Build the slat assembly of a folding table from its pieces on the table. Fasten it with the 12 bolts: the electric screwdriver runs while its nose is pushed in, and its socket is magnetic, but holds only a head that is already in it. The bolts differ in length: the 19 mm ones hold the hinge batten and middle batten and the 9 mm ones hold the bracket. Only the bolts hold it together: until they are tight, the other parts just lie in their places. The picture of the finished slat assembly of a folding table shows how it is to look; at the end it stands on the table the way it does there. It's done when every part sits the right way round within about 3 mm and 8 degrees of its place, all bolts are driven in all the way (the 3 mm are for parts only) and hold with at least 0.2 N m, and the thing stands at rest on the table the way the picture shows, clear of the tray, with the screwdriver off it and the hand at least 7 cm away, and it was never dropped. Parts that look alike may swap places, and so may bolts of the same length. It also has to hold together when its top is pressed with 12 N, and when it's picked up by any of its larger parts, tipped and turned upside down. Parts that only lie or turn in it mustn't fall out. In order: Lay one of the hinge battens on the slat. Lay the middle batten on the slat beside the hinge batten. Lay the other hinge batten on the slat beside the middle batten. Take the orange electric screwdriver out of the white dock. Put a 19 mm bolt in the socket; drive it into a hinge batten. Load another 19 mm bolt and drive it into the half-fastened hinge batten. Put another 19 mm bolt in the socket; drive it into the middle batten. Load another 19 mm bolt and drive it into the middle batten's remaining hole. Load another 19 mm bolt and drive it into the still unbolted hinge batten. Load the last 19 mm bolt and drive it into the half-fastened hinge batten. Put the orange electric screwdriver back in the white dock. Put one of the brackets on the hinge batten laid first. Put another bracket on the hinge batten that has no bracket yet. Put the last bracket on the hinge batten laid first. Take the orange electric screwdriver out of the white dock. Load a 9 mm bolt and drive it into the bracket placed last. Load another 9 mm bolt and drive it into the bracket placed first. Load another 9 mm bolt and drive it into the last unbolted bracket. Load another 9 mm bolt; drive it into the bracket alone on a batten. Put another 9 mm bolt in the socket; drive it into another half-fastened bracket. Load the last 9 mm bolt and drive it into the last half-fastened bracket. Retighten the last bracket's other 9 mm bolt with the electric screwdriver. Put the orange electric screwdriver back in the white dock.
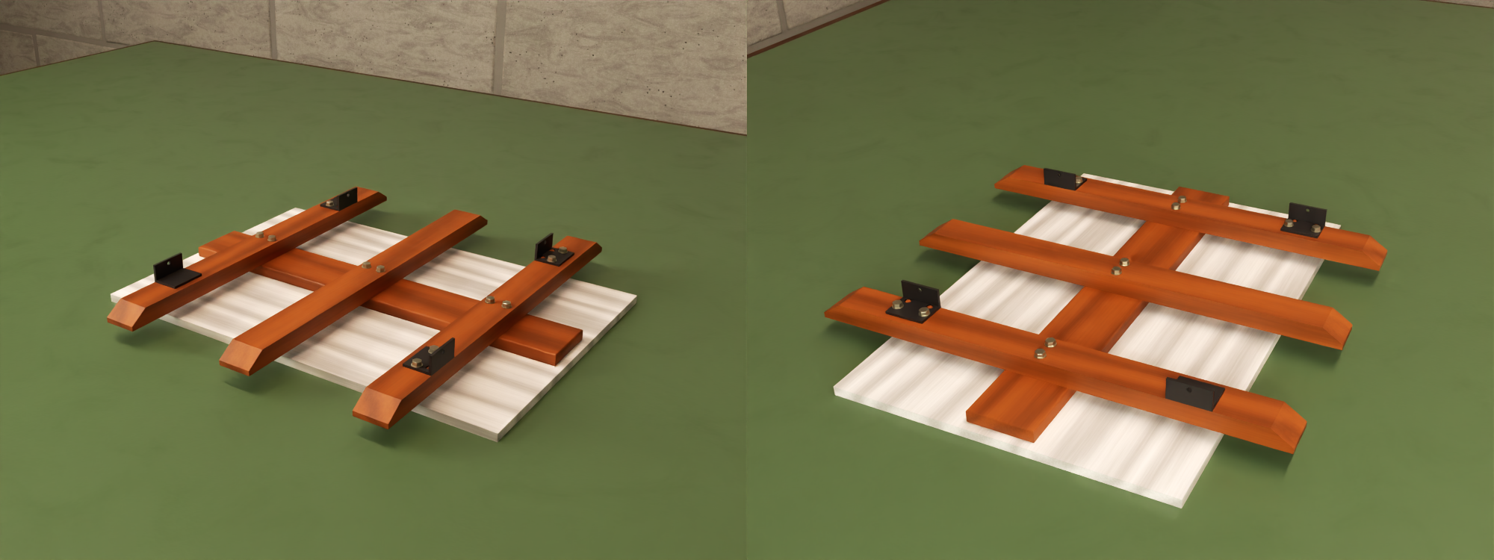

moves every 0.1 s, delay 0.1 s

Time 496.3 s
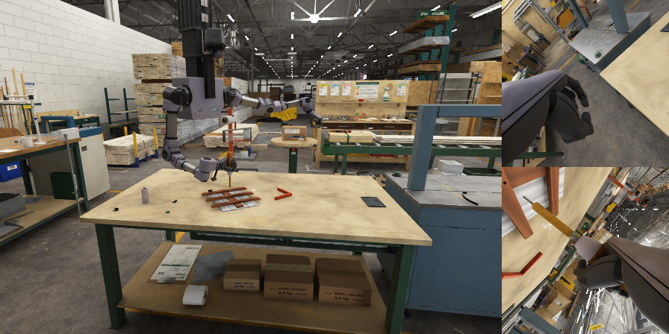C515 R483602647599510505493513599000t535563604i521537568m505536568r489531564l475530561e377585668 L632564809500600501404499529002t516466609i522441610m505457574r489460566l473462559e534520790

Ri500507489m501510489r500510489l499509486
Ri500507489m501510489r500510489l499509486
Ri500508489m501510489r500510489l499509486
Ri500508489m501510490r500510489l499509486
Ri500507489m501510490r500510489l499509486
Ri500507489m501510490r500510489l499509486
Ri500507489m501510489r500510489l499509486
Ri500508489m501510489r500510489l499509486
Ri500508489m501510489r500510489l499509486
Ri500507489m501510489r500510489l499509486
Ri500507489m501510489r500510489l499509486
Ri500507489m501510490r500510489l499509486
Ri500508489m501510490r500510489l499509486
Ri500508489m501510490r500510489l499509486
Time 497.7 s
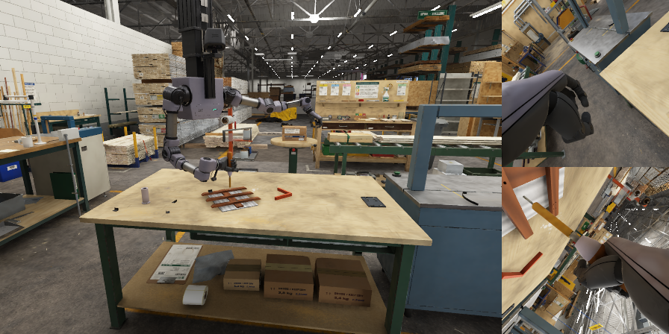C515 R483602647599510505493513599000t535563604i521537568m505536568r489531564l475529561e377585668 L632564809500600500404499529002t516466609i522441610m505457574r489460566l473462559e534520790

Ri500507489m501510489r500510489l499509486
Ri500507489m501510489r500510489l499509486
Ri500507489m501510489r500510489l499509486
Ri500508489m501510489r500510489l499509486
Ri500508489m501510489r500510489l499509486
Ri500507489m501510490r500510489l499509486
Ri500507489m501510490r500510489l499509486
Ri500507489m501510490r500510489l499509486
Ri500508489m501510489r500510489l499509486
Ri500508489m501510489r500510489l499509486
Ri500507489m501510489r500510489l499509486
Ri500507489m501510489r500510489l499509486
Ri500507489m501510489r500510489l499509486
Ri500508489m501510489r500510489l499509486
Ri500508489m501510490r500510489l499509486
Ri500508489m501510490r500510489l499509486
Ri500507489m501510490r500510489l499509486
Ri500507489m501510489r500510489l499509486
Ri500507489m501510489r500510489l499509486
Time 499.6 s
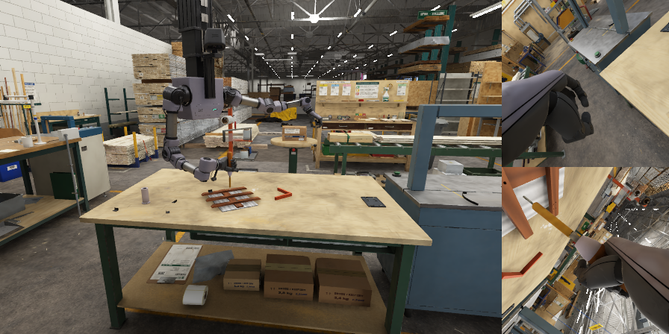C515 R483602647599510505493513599000t535563604i521537568m505536569r489531564l475530561e377585668 L632564809500600500404499529002t516466609i522441610m505457574r489460566l473462559e534520790

Ri500508489m501510489r500510489l499509486
R501503500i500508489m501510489r500510489l499509486
R502508499i500508489m501510489r500510489l499509486
R502512499i500507489m501510490r500510489l499509486
R501513499i500507489m501510490r500510489l499509486
R500511499i500507489m501510490r500510489l499509486
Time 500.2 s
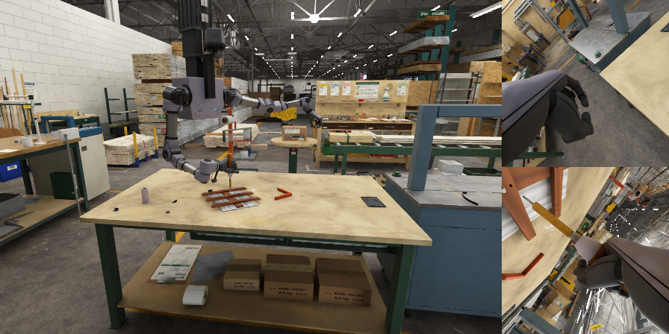C515 R484605647599510505493513599000t535563604i521537568m505536568r489531564l475529561e378585667 L632564809500600500404499529002t516466609i522441610m505457574r489460566l473462559e534520790

Ri500508489m501510489r500510489l499509486
Ri500508489m501510489r500510489l499509486
Ri500508489m501510489r500510489l499509486
Ri500507489m501510489r500510489l499509486
Ri500507489m501510489r500510489l499509486
Ri500507489m501510490r500510489l499509486
Ri500508489m501510490r500510489l499509486
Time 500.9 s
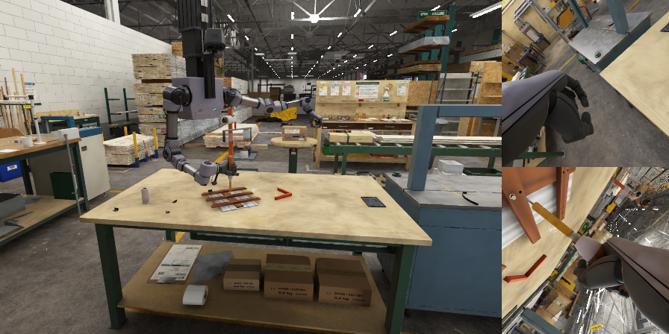C515 R484608647599510505493513599000t535563604i521537568m505536568r489531564l475529561e378585667 L632564809500600500404499529002t516466609i522441610m505457574r489460566l473462559e534520790

Ri500508489m501510490r500510489l499509486
Ri500508489m501510489r500510489l499509486
Ri500507489m501510489r500510489l499509486
Ri500507489m501510489r500510489l499509486
Ri500508489m501510489r500510489l499509486
Ri500508489m501510489r500510489l499509486
Ri500508489m501510490r500510489l499509486
Ri500507489m501510490r500510489l499509486
Ri500507489m501510490r500510489l499509486
Ri500507489m501510489r500510489l499509486
Ri500508489m501510489r500510489l499509486
Ri500508489m501510489r500510489l499509486
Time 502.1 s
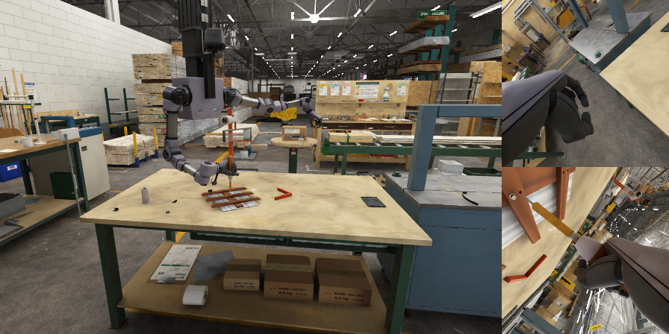C515 R484608647599510505493513599000t535563604i521537568m505536568r489531564l475530561e378585667 L632564809500600500404499529002t516466609i522441610m505457574r489460566l473462559e534520790

Ri500508489m501510489r500510489l499509486
Ri500507489m501510489r500510489l499509486
Ri500507489m501510490r500510489l499509486
Ri500508489m501510490r500510489l499509486
Ri500508489m501510490r500510489l499509486
Ri500508489m501510489r500510489l499509486
Ri500507489m501510489r500510489l499509486
Ri500507489m501510489r500510489l499509486
Ri500508489m501510489r500510489l499509486
Ri500508489m501510489r500510489l499509486
Ri500508489m501510490r500510489l499509486
Ri500507489m501510490r500510489l499509486
Ri500507489m501510490r500510489l499509486
Ri500508489m501510489r500510489l499509486
Ri500508489m501510489r500510489l499509486
Ri500508489m501510489r500510489l499509486
Ri500507489m501510489r500510489l499509486
Ri500507489m501510489r500510489l499509486
Ri500508489m501510490r500510489l499509486
Ri500508489m501510490r500510489l499509486
Ri500508489m501510490r500510489l499509486
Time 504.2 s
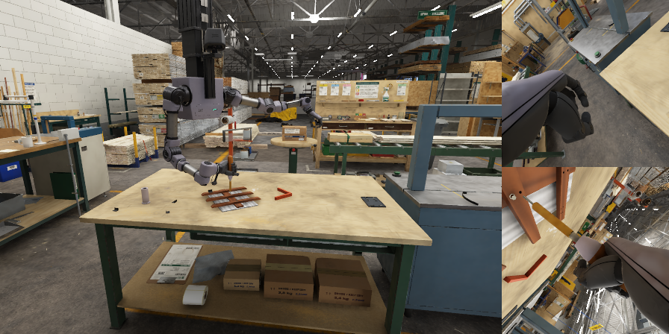C515 R484608647599510505493513599000t535563604i521537568m505536568r489531564l475530561e378585667 L632564809500600500404499529002t516466609i522441610m505457574r489460566l473462559e534520790

R500500500i500507489m501510489r500510489l499509486
R499502500i500507489m501510489r500510489l499509486
R497504500i500508489m501510489r500510489l499509486
R497504500i500508489m501510489r500510489l499509486
R499504499i500508489m501510490r500510489l499509486
